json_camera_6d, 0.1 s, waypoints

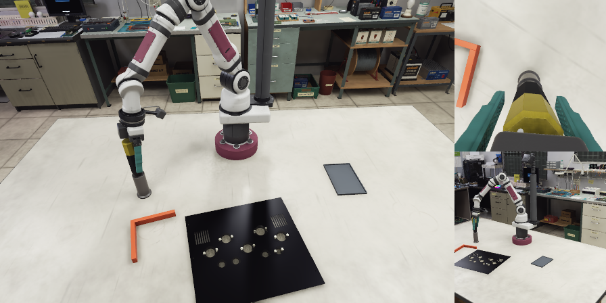R -279 32 843, -12 82 55, -47 -54 70, 62. Camera 675, -3 -78 -62
{"arm": {"position": [-0.279, 0.032, 0.843], "rotation": [-0.876, 0.179, -0.449, -0.469, -0.537, 0.701], "gripper": 0.062}}

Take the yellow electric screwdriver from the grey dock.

{"arm": {"position": [-0.284, 0.035, 0.842], "rotation": [-0.875, 0.173, -0.453, -0.469, -0.535, 0.703], "gripper": 0.062}}
